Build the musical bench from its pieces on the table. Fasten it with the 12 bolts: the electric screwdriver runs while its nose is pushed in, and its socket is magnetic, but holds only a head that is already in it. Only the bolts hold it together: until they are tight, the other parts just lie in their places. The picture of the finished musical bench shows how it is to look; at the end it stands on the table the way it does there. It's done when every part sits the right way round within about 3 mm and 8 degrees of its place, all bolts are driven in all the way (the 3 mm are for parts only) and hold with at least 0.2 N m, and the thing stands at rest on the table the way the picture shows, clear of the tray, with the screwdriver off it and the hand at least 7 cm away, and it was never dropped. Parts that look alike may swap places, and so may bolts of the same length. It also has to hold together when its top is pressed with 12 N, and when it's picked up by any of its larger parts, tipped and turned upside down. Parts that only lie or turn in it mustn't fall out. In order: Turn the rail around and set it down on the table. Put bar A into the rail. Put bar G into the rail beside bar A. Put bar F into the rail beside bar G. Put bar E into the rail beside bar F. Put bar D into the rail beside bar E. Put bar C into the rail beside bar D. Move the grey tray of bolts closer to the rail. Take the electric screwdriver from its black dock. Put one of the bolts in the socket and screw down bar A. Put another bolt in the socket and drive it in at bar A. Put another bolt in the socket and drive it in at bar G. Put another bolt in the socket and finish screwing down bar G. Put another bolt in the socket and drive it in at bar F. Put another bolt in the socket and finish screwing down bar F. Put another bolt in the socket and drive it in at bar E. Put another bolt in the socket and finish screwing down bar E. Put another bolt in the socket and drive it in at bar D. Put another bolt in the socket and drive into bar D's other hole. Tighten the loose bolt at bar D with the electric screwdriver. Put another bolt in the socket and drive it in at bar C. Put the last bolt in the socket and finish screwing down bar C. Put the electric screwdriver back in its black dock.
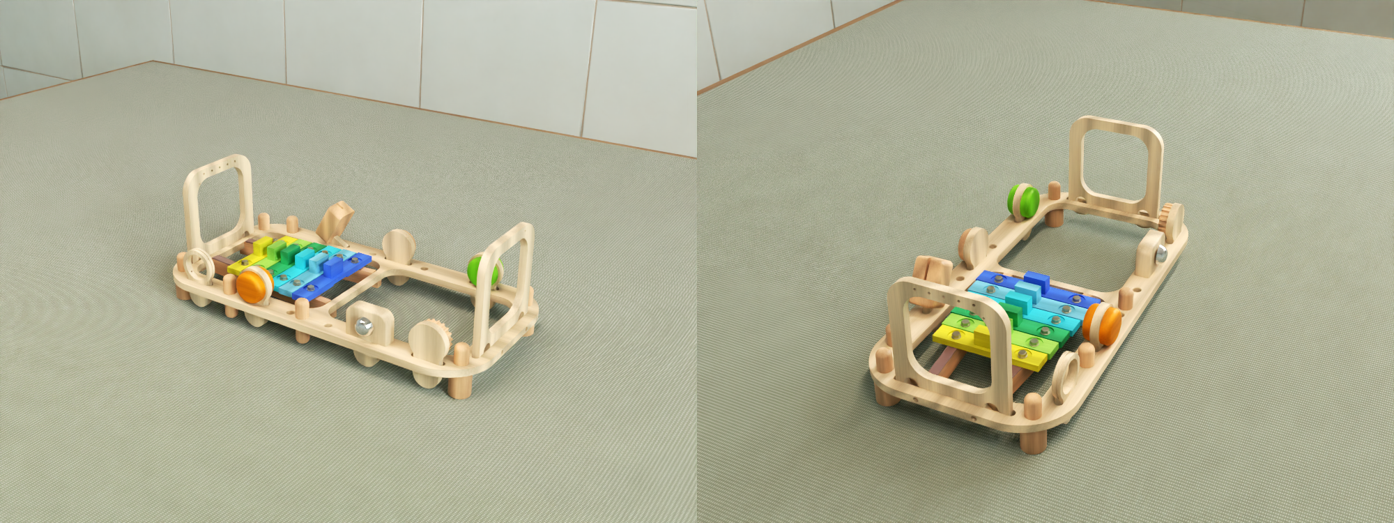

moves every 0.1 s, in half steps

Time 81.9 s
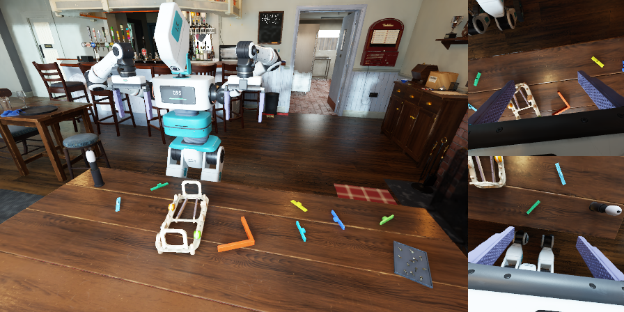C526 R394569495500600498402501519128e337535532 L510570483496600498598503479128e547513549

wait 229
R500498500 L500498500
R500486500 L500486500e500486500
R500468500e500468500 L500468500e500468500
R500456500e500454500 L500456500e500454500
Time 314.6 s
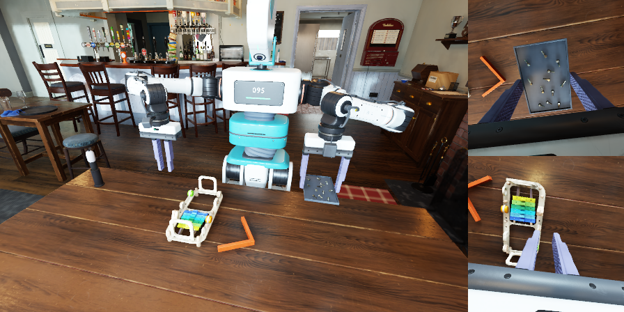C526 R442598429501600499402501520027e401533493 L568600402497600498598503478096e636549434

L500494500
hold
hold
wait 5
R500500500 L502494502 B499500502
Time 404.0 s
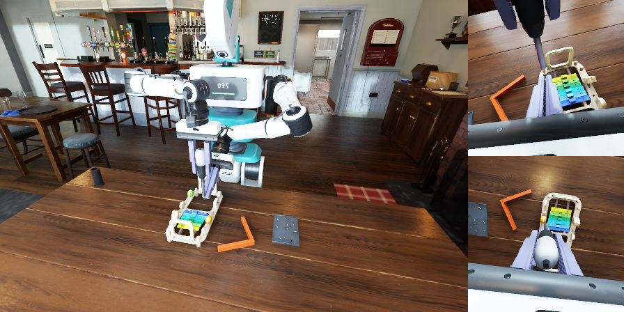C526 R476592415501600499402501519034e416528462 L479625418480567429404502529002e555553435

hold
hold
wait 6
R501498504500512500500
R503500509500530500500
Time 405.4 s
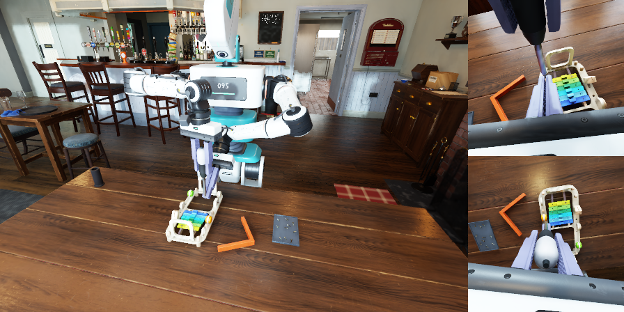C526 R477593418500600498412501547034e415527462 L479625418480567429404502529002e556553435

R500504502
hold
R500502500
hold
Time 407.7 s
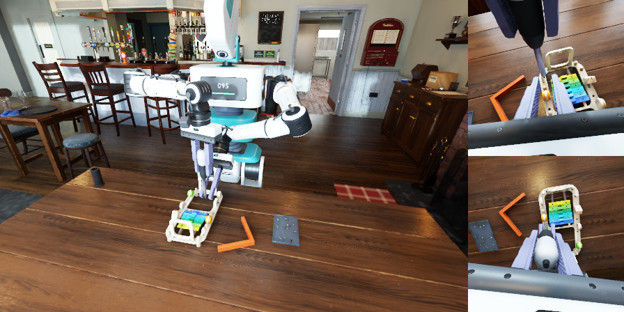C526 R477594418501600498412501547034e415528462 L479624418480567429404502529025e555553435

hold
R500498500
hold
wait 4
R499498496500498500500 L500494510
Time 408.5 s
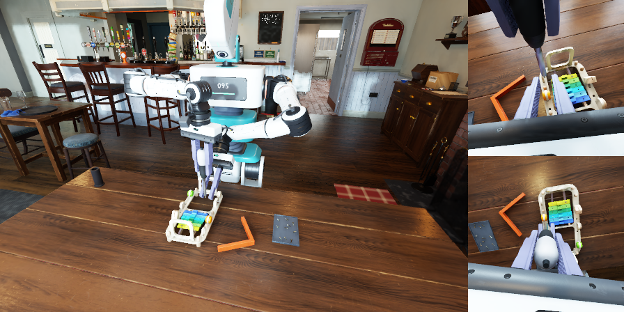C526 R477594418500600499412501548034e415528462 L479624418480567429404502529025e555553435

R494496487500496500500 L501484527
R483504479500488500500e500500500 L487498540506494499500
R471524471500476500500 L458530545517488497500
R463542465500468500500 L444556543521486494500
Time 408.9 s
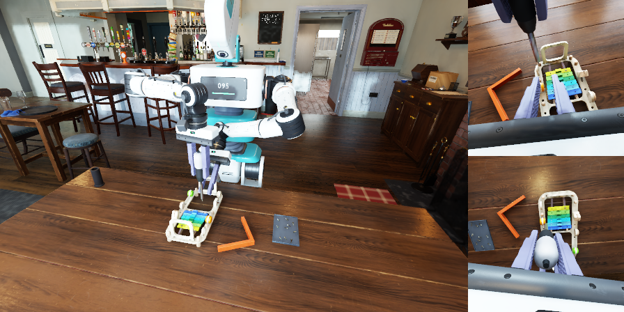C526 R474596413501600499408501538034e415529461 L475626426484572432403502525025e548557436

R461554467500464500500 L447564533517486495500
R470558474498470500500 L466566522513490498500
R484560485498486500500 L487566514
R495558493e504524499 L499562506
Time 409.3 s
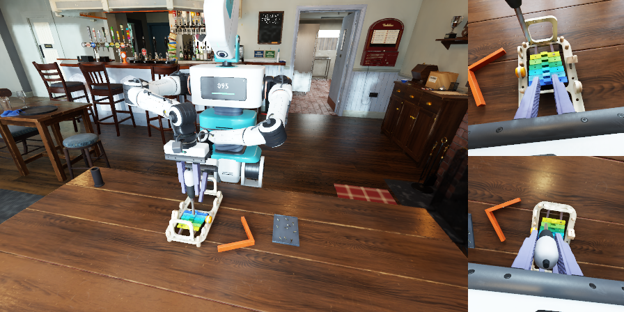C526 R467609408501600499402502519034e413537461 L468641432491578438402503518025e537566441

R498554498 L500554500e498526510
R500540500 L500538500
R500522502 L500520502
R500516502 L501512504
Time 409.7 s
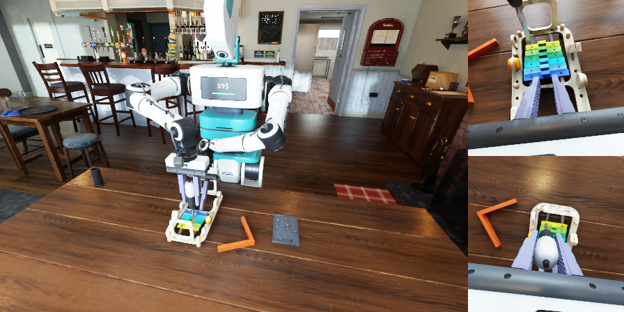C526 R467619408501600499402501519034e414540461 L468650433491578438402502518025e536571443

R500508500 L498504500
R500506502 L498504500
L500504500
hold
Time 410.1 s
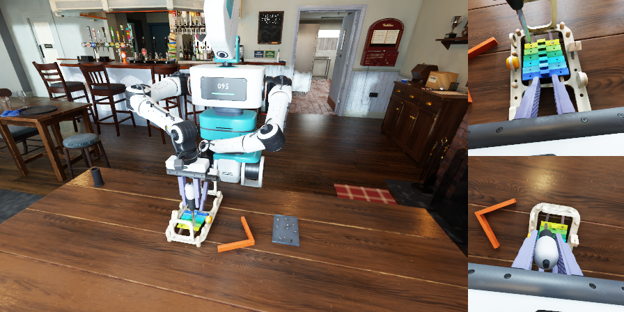C526 R467620408501600499402501519034e414541461 L467651432490578438402502518025e536571443

hold
hold
hold
hold
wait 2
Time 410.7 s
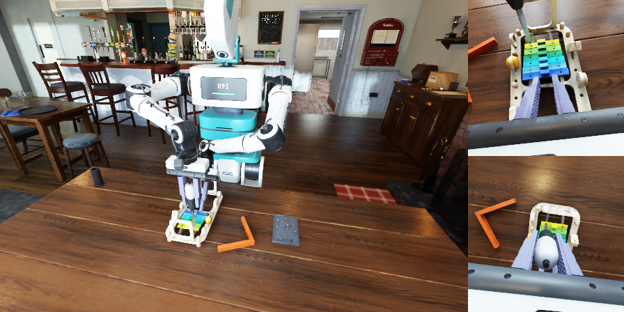C526 R467620408501600499402501519034e414541461 L467651432490578438402502518025e536571443

hold
hold
hold
hold
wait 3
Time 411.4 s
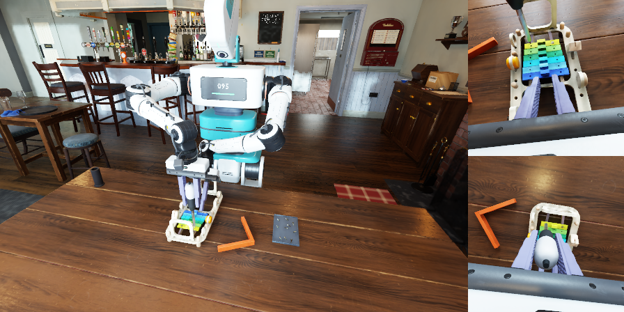C526 R467620408501600499402501519034e414541461 L467651432490578438402502518025e536571443

hold
hold
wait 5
R500500502
R499502506
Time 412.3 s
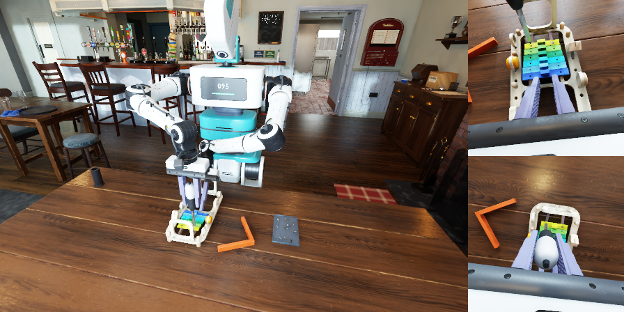C526 R467620408501600499402501519034e414541461 L467651432490578438402502518025e536571443

R499502506
R502502502
R502502500
R500502500
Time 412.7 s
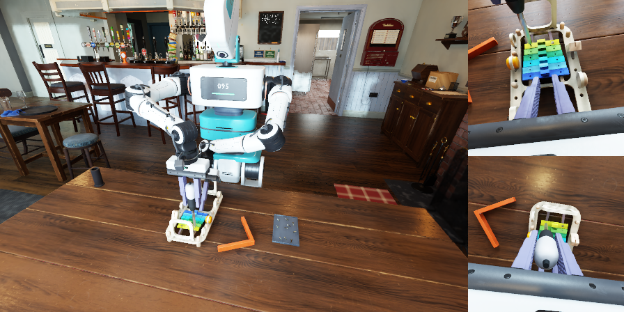C526 R467621409501600499402501519034e413542461 L467651432490578438402502518025e536571443

hold
R500500500
R500502500
hold
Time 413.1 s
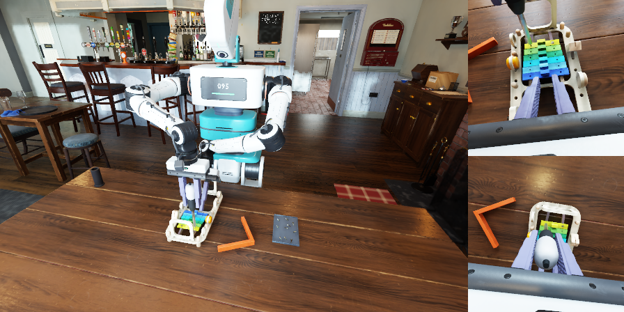C526 R467622409501600499402501519034e413542461 L467651432490578438402502518025e536571443

R500500500
hold
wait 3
R500500500
R500502500
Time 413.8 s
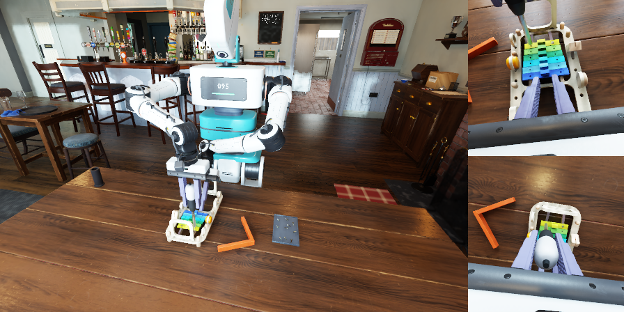C526 R467622409501600499402501519034e413542461 L467651432490578438402502518025e536571443

R500502500
R500502500
R500502500
R500504500
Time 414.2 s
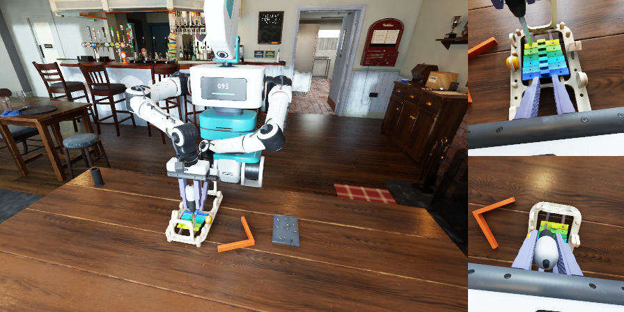C526 R467623409501600499402501519034e414543461 L467651432490578438402502518025e536571443

R500504500
R500504500
hold
R500508500
hold
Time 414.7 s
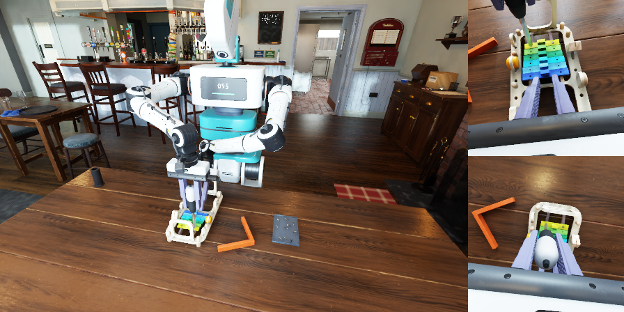C526 R467623409501600499402501519034e414543461 L467651432490578438402502518025e536571443

R500508500
R500510500
hold
hold
